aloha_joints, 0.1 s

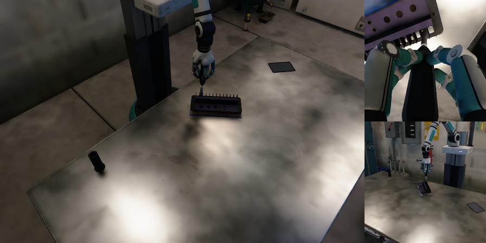R joints 19 39 113 0 28 -163, 511 -156 200, -1 0 -100, -81 59 1, 32, tips 0 -20 143, 15 -5 143, 4 22 145, -24 17 147, -15 -19 143. Torso joints 832. Base. Camera 1103 -917 973, -45 46 -76, 73 69 -1
[0.334, 0.676, 1.972, 0.004, 0.497, -2.849, 0.21, 0.000, -0.020, 0.143, 0.015, -0.005, 0.143, 0.004, 0.022, 0.145, -0.024, 0.017, 0.147, -0.015, -0.019, 0.143, 0.832, 0.000, 0.000, 0.000]

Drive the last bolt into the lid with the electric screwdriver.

[0.334, 0.673, 1.973, -0.001, 0.497, -2.844, 0.19, 0.000, -0.020, 0.142, 0.014, -0.001, 0.141, 0.000, 0.021, 0.143, -0.026, 0.014, 0.145, -0.014, -0.020, 0.142, 0.832, 0.000, 0.000, 0.000]
